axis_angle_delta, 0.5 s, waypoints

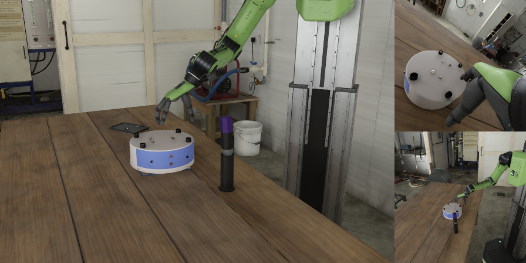R 408 -403 133, 3 -3 -100, 70 -72 4, 96, tips 15 -12 123, 21 102 125, 4 106 125, -12 107 122. Base. Camera 1529 245 508, -85 -43 -31, -45 89 -1

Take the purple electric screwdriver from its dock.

position: 0.4 -0.5 1.7; rotation: -0.52 -0.13 0.84 5.4; thumb: 0.0 0.1 0.0; index: 0.0 0.4 -0.2; middle: 0.0 0.0 0.0; ring: 0.0 0.0 0.0
base: 0.0 0.0 0.0
